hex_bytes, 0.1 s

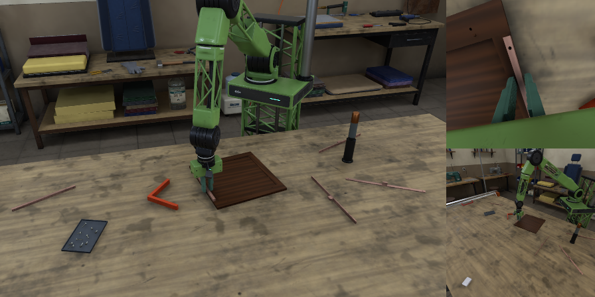R -68 865 1167, 0 100 0, -92 0 -40, 17. Base. Camera 874, 0 50 87, 100 1 0

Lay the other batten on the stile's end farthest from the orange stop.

8088087E6800800800D4F800800800
